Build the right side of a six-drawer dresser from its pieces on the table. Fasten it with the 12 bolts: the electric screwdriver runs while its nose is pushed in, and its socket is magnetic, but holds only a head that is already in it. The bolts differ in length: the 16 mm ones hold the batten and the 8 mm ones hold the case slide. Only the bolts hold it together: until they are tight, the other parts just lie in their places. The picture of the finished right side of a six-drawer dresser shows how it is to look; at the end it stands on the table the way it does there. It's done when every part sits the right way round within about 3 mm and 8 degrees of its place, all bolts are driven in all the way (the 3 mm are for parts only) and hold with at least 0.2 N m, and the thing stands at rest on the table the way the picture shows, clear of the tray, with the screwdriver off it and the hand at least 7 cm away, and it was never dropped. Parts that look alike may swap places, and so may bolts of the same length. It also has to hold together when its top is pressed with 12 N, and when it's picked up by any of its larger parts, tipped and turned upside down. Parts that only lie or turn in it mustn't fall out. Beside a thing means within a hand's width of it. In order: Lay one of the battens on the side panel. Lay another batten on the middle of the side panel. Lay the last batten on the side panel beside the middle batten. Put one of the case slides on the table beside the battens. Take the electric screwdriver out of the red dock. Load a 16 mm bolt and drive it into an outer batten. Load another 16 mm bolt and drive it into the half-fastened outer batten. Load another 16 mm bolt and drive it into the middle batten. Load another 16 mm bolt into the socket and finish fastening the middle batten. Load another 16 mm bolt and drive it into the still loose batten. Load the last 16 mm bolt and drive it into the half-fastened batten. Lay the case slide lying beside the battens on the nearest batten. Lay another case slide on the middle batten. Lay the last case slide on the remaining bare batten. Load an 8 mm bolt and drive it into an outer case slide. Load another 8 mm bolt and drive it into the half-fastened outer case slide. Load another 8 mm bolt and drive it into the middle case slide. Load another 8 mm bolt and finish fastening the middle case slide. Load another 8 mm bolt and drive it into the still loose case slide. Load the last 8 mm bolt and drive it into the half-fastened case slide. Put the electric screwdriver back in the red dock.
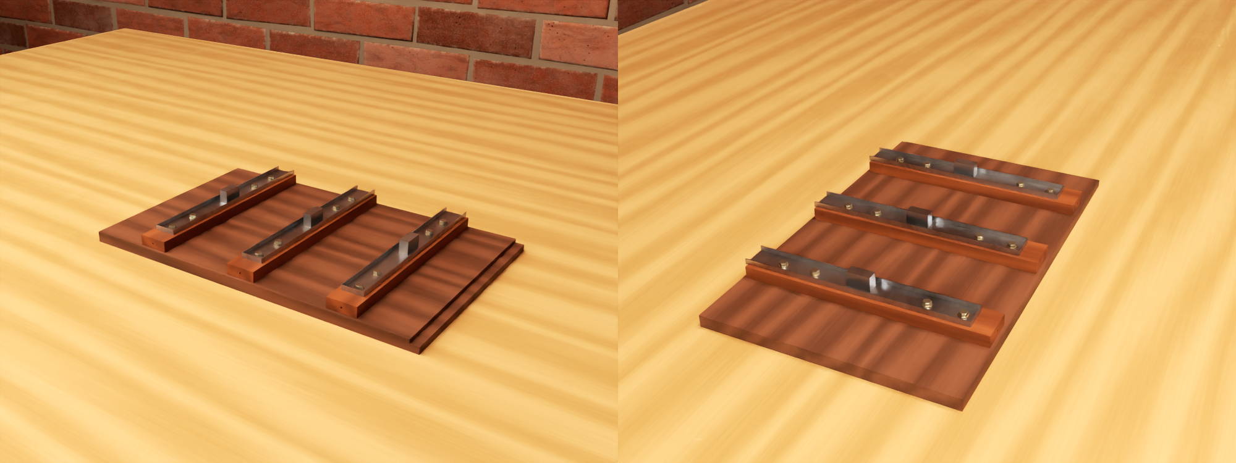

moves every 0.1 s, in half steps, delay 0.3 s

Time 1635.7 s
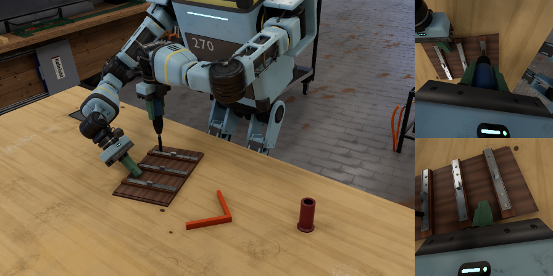C530 R441705549565570470459499409000e413650641 L455668582501600500563500577035e513616532

hold
hold
hold
hold
hold
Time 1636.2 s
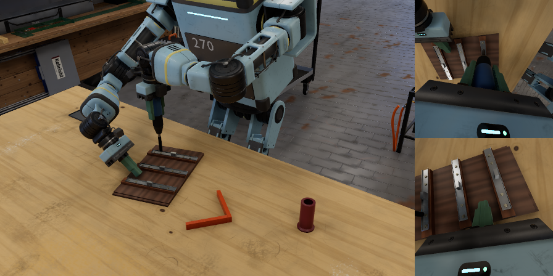C530 R441705549565570470459499409000e413650641 L455668582501600500563500577035e513616532

hold
hold
hold
hold
hold
